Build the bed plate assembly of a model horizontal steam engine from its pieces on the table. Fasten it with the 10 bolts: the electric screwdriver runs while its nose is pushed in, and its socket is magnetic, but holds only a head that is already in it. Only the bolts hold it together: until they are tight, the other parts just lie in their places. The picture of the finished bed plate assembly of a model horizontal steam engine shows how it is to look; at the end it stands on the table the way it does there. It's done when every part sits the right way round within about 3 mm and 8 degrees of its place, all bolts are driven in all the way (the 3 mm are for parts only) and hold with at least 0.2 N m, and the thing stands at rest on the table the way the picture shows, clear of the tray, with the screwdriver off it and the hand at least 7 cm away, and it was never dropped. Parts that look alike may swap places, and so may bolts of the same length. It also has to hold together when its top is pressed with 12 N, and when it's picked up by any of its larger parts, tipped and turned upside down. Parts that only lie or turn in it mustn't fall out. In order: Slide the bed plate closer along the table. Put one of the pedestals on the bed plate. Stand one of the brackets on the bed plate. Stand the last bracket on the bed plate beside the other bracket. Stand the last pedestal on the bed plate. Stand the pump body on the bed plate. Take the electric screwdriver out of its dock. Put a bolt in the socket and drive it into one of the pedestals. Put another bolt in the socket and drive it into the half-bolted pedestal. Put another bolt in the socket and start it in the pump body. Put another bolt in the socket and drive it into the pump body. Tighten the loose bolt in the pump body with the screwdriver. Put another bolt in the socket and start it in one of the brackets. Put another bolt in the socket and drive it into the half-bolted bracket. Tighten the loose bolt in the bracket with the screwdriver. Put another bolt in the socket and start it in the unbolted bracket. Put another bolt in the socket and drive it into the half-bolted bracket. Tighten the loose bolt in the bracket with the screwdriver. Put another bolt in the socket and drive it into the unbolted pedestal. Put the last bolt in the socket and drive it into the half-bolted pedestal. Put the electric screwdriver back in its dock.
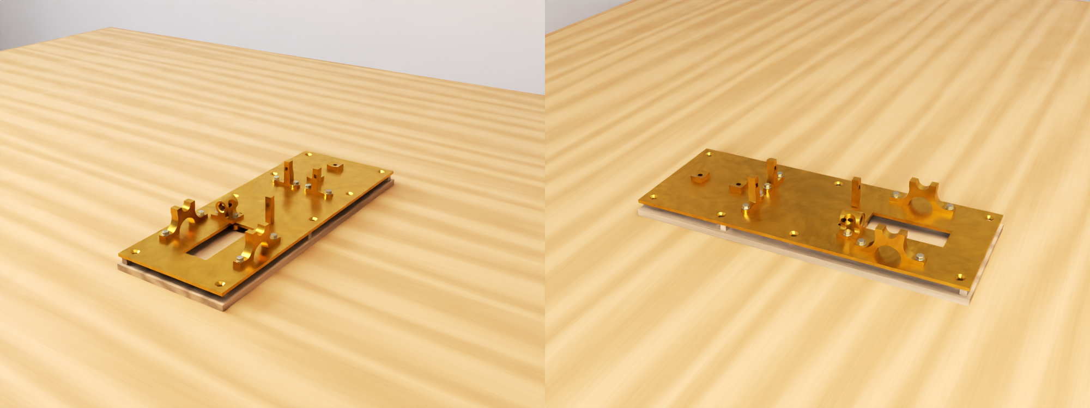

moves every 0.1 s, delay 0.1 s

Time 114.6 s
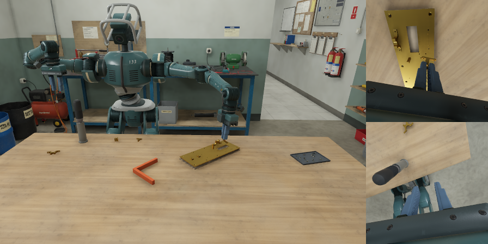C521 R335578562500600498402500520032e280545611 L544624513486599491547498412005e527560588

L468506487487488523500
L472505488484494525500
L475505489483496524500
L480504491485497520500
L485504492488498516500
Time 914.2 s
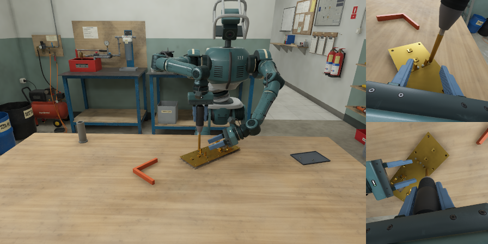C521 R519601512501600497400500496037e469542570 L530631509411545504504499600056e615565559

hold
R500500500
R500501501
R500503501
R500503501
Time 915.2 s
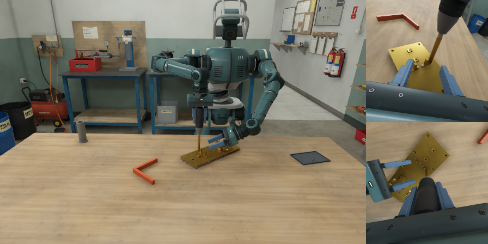C521 R519604512501600497400500496037e468543570 L530631509411545504504499600056e615565559

hold
hold
hold
hold
hold
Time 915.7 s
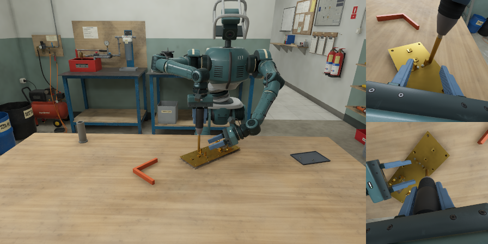C521 R519604512500600497400500496037e469544570 L530631509411545504504499600056e615565559

hold
R500506499
hold
hold
R500505500
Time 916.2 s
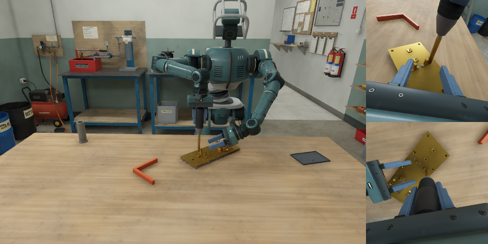C521 R519604512500600498400500496037e469544570 L530630509411545504504499600056e615565559

hold
R500505500
hold
R499505500
hold
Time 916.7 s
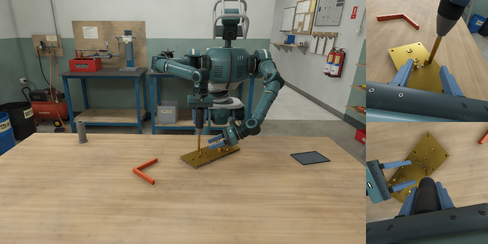C521 R519604512500600497400500496037e469544570 L530630509411545504504499600056e615565559

R499506500
hold
R500506500
hold
hold
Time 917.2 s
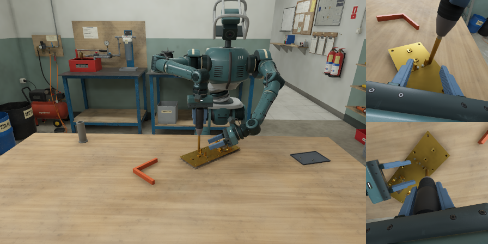C521 R519604512500600497400500496037e469544570 L530630509411545504504499600056e615565559

hold
hold
R500506500
R500506500500500500500
hold
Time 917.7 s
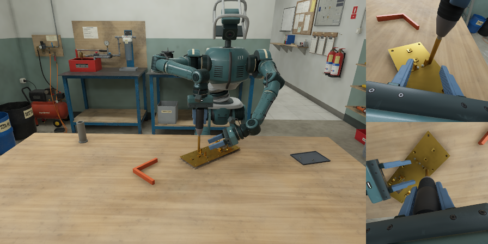C521 R519605512500600497400500496037e469544570 L530630509411545504504499600056e615565559

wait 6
R500505500
R499503500
R499501500
R499499500
R499499500
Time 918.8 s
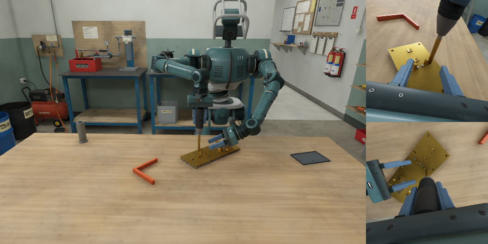C521 R519604512500600497400500496037e469544570 L530631509411545504504499600056e615565559

R499500500
hold
hold
hold
hold
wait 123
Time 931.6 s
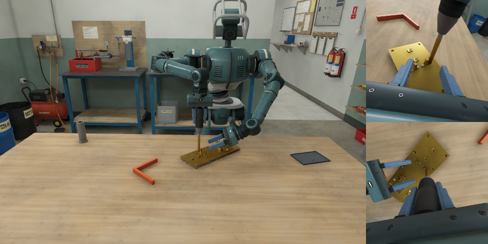C521 R519604512501600497400501496037e468544570 L530631509411545504504499600056e615565559

hold
hold
hold
hold
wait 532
L501498500500499501500
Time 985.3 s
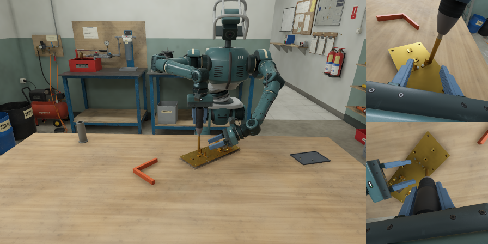C521 R519604512501600497400501496037e468544570 L530631509411545504504499600056e615565559

L504493499503496504500
L508487497506493509500
L511478494509490513500
L513470492511488516496
L516463487511486519500
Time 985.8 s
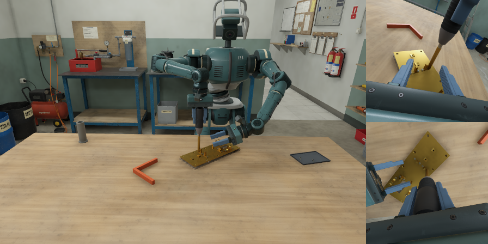C521 R519604512501600497400501496037e468544570 L534621507404528495490486599052e627564559

R500498500 L519460482512484520496
R500490501 L522457476513483521500
R500479501 L525456473513484521496
R501467501 L528458473512484521500
R502461500 L531462472511484520496e525513510
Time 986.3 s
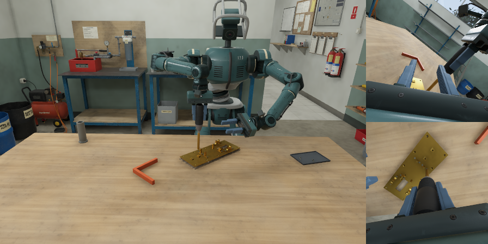C521 R519598512500600497400500496037e468542570 L545600495405497470474459587044e642566561

R502457500 L535469471512485519500
R506459501 L538474472513485519495
R518469504 L542477472514485520500
R531480507 L546479471515485521496
R542489509 L547483473516486521500
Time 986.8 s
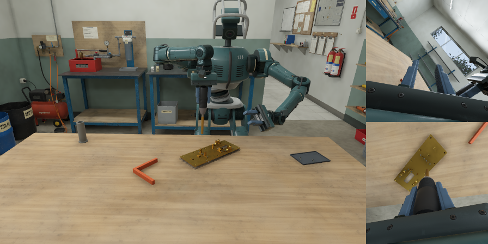C521 R527578514500600498400500496037e474532569 L569583478426475438473426561031e656573567

R547496511e526492490 L547488476516487521496
R549500512 L548493480516487521500
R549500512 L548497483516487521496
R549499513 L548501484517487522500
R546498513 L548505485517488523496e511505509
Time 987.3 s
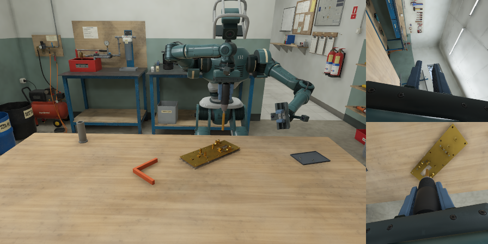C521 R554577520500600498400500496037e490529563 L595580467456474414498405530023e664580574

R540498511 L545508487516489522500
R532499509 L543509489515490521496
R522499506 L542512493516490522500
R514499504 L541514496516490523496
L540517499516489523500e512494506
